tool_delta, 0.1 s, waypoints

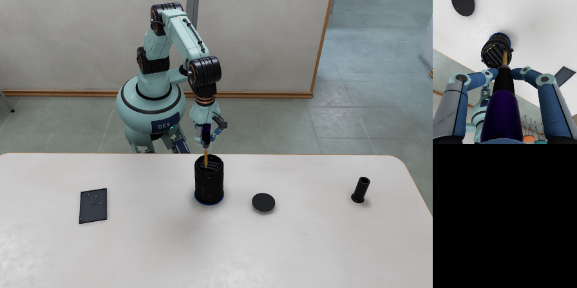R -26 799 925, 0 100 3, -99 0 -12, 21, tips 0 -20 145, 16 10 145, -15 10 145. Base. Camera 1109, 1 66 75, 100 -1 0

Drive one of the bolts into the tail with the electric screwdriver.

R499481507501499494501t502530482i464475466m532480473 B500500500
